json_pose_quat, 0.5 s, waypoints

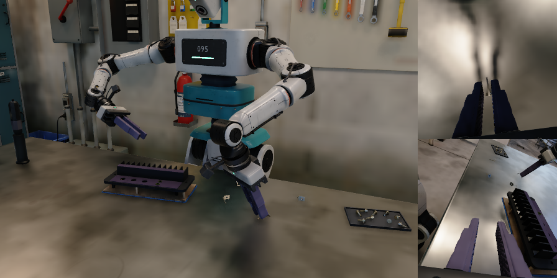R 364 -132 118, -5 89 -45, 96 17 23, 28. L 470 422 24, -38 19 -90, -44 -90 0, 13. Base. Camera 1260 807 495, -78 -55 -29, -57 82 0
{"right": {"position": [0.364, -0.132, 0.118], "rotation": [0.333, -0.498, -0.690, -0.407], "gripper": 0.028}, "left": {"position": [0.470, 0.422, 0.024], "rotation": [0.051, -0.950, 0.222, 0.212], "gripper": 0.013}, "base": [0.000, 0.000, 0.000]}

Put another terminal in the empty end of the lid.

{"left": {"position": [0.469, 0.423, 0.021], "rotation": [0.051, -0.951, 0.222, 0.211], "gripper": 0.000}}
